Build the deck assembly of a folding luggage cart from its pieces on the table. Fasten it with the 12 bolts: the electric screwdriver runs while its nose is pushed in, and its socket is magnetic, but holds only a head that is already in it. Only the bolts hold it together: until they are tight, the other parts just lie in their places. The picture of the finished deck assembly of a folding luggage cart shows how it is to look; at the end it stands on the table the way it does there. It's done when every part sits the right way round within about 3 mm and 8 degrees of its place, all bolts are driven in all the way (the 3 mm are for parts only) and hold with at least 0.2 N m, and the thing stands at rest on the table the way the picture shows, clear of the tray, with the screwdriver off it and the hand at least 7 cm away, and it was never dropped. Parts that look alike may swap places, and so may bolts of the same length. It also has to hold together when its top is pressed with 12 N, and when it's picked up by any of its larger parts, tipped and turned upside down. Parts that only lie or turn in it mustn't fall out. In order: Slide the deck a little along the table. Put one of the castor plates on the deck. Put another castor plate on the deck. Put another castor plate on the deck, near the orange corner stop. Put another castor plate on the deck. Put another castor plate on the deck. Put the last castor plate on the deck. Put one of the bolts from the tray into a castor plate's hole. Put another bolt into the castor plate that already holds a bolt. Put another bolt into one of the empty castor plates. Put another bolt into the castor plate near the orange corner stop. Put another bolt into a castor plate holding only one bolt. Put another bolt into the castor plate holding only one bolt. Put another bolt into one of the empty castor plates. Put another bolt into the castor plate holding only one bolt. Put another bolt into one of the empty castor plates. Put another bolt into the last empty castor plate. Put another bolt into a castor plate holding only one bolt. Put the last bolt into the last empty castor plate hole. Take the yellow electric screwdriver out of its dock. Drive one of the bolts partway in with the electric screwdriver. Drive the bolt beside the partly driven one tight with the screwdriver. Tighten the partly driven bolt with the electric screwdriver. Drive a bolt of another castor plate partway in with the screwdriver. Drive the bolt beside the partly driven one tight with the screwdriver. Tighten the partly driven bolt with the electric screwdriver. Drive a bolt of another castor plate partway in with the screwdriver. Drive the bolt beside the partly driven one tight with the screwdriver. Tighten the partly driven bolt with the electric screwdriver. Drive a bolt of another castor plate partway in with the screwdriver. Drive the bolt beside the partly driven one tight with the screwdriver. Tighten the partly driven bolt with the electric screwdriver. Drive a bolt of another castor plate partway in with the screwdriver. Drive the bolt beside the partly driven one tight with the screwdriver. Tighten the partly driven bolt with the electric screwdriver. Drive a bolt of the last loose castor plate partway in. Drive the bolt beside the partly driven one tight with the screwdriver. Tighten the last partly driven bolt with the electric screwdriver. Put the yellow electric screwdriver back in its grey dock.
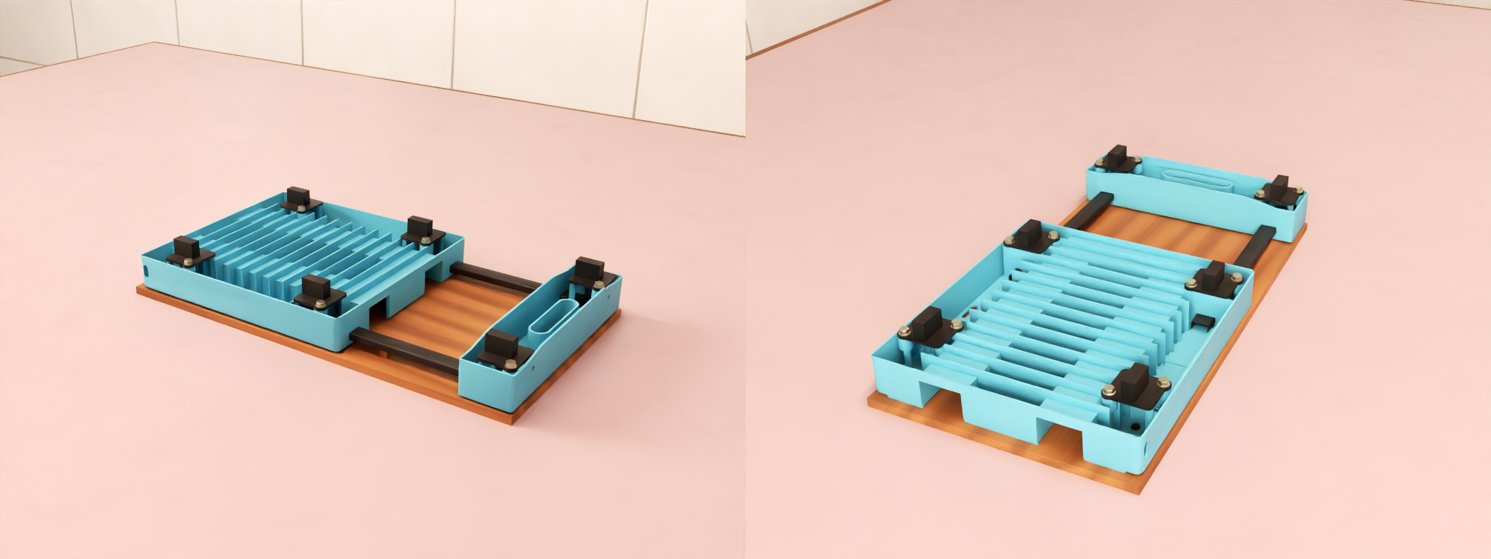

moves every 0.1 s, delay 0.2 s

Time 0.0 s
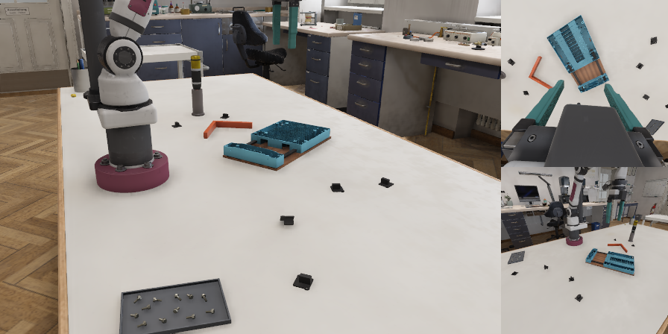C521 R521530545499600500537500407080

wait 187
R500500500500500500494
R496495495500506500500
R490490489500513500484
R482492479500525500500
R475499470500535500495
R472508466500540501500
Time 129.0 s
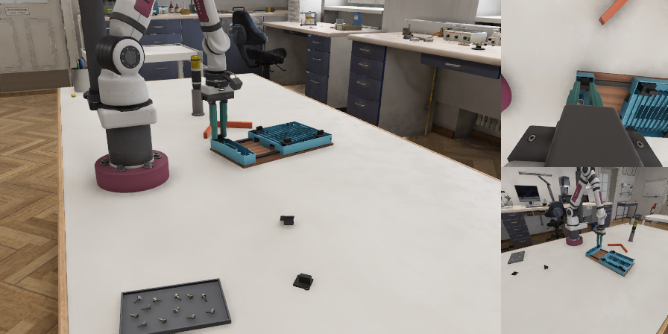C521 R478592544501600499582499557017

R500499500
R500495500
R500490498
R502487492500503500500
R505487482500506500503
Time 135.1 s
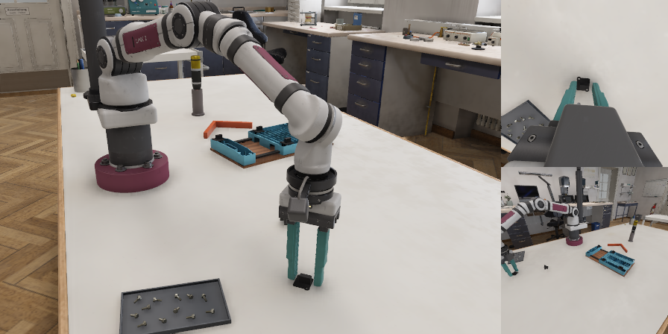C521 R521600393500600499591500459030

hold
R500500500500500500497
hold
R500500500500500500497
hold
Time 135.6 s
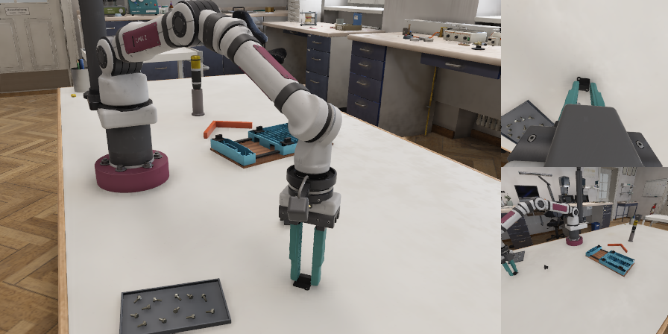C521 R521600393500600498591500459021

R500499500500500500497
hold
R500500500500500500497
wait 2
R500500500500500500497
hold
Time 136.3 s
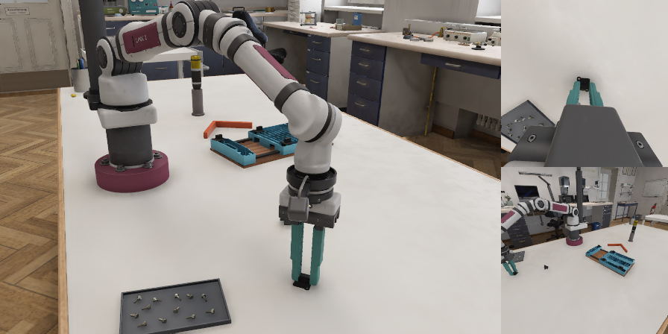C521 R521600393500600498591500459017

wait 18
R500497501
R499488504500499500500
R498480511500498500500
R494482528500497500500
R490487544501495500500
R488491552501493500500
R488493554501493500500
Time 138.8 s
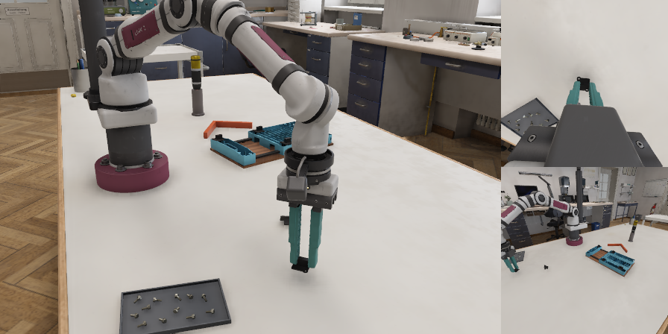C521 R520594399500600498592499462017

R488494555501493501500
R488494554501493501500
R488494554501492501500
R488495555502492501500
R488496555502491501500
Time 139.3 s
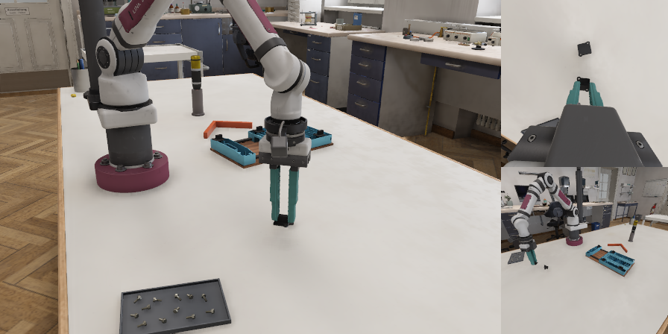C521 R514590426501600497596498473017

R488496554502490501500
R489497554501489501500
R489497554501488500500
R489498555502487500500
R489498555502486501500
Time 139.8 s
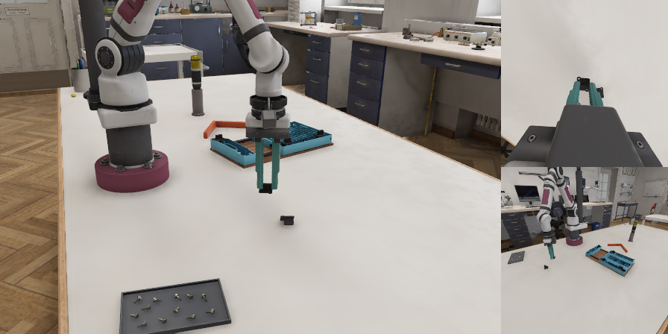C521 R508587454501600497599499490017

R489498554502486501500
R488499554502485500500
R488500554502483500500
R488499554501482500500
R487499555502482501500
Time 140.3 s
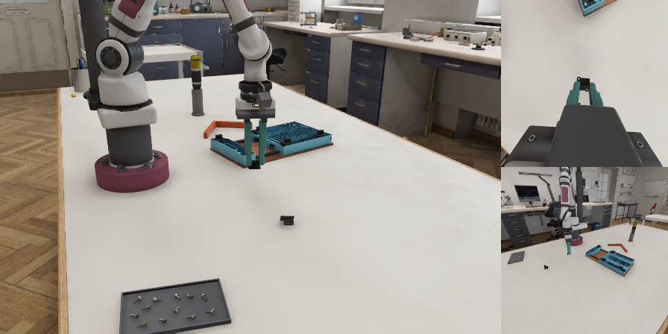C521 R502586482501600498599499514017

R488500555502482501500
R488501554502482501500
R489502551502483500500
R491505540502487500500
R495507527502492501500
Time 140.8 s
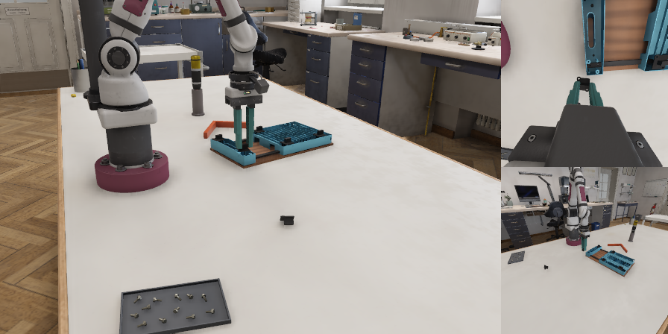C521 R496586510501600497589500545017

R498505514502496501500
hold
hold
hold
hold
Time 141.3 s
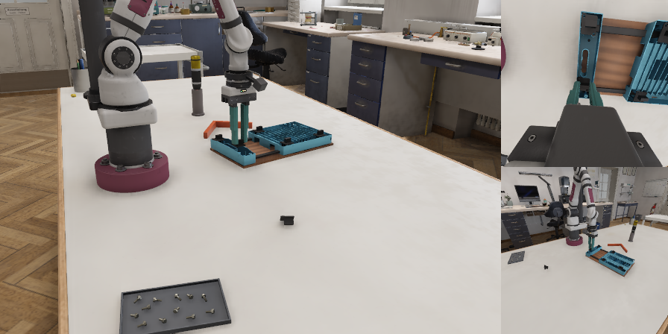C521 R493588522501600499582500557017

hold
hold
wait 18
R502501497
R506502491
R509504487
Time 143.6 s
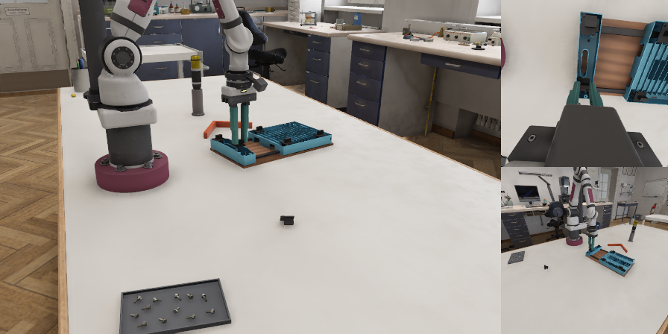C521 R493588523501600499582500557017

R509507488
R507507491
hold
R501501499
hold
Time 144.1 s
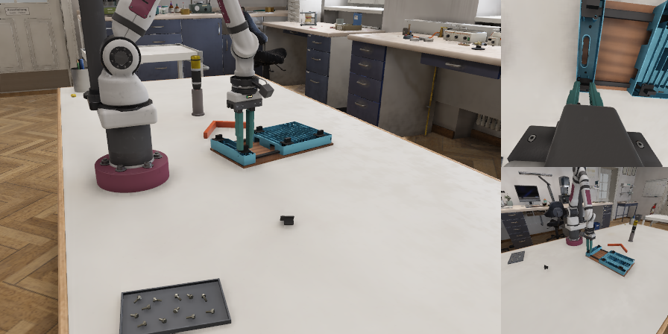C521 R497591517501600500582500557017

hold
hold
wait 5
R500501500
R500502500
R500502500
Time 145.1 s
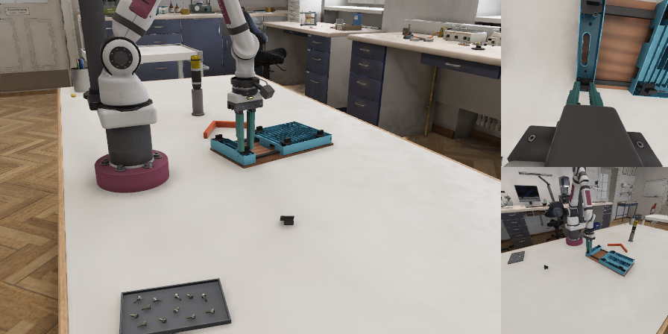C521 R497591517501600499582500557017

R500502500
R500502500
R500502500
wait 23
R500502499500500500510
hold
R500502500
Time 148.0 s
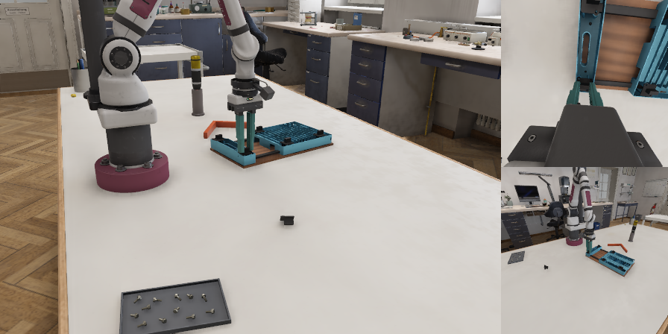C521 R497592517501600499582500557017

hold
R500497500
R500492500
R501488496500501500500
R504485487500503500505
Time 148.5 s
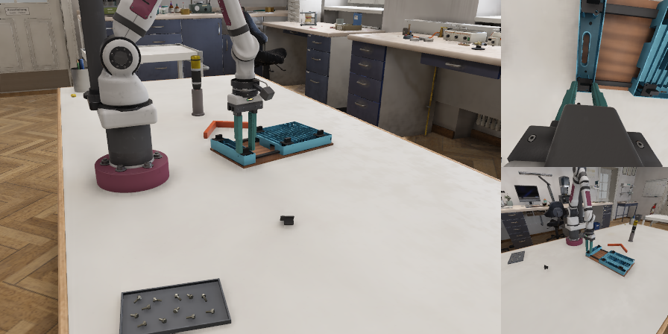C521 R497591517501600499582499557027

R507488474500507500508
R511494460500511500500
R513499449499514500505
R514501444499514500500
R514502444499514500504
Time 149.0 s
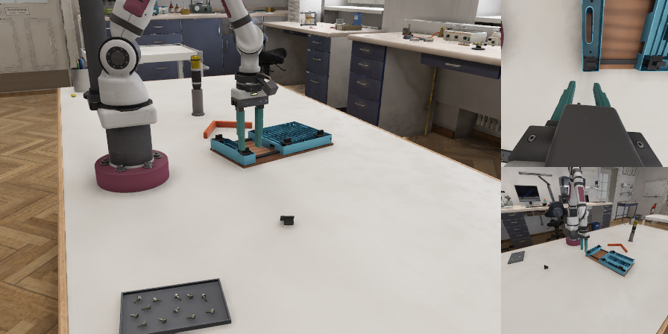C521 R500586504501600500589499546039

R514502445498513500500
R515502444498513500500
R515503444498512500500
R515505444498511500503
R515505444498509500500
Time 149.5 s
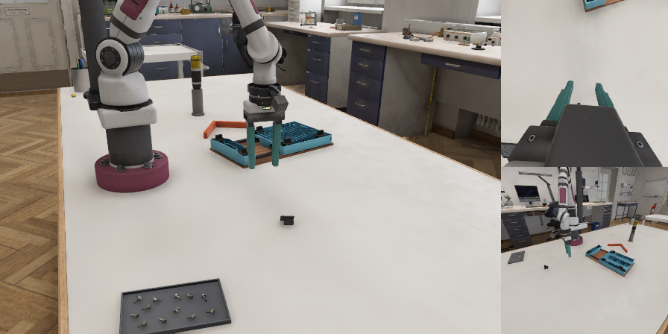C521 R508587475501600501597499524043

R515505443498508500500
R515506443498508500500
R513508450498507500500
R510510462498505499500
R506509477498503499500
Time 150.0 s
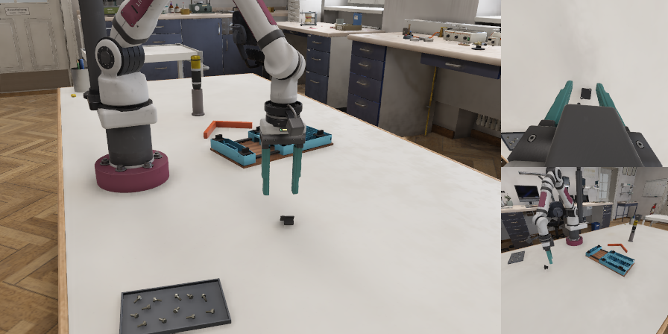C521 R515590447500600500600500508046

R503505489
R501502497499501500500
hold
R500500500
hold
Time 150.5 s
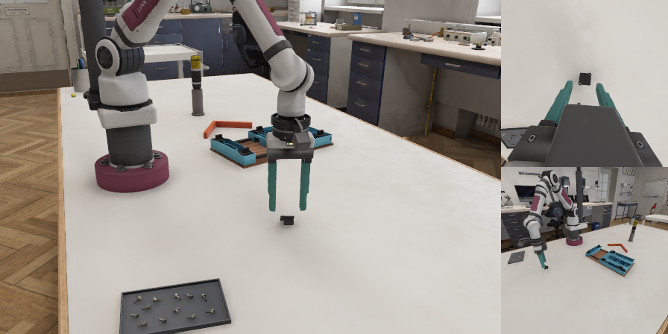C521 R517593439500600499600500504046

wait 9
R500503500
R500511502500501500500
R501517503
R501517503
R500513501
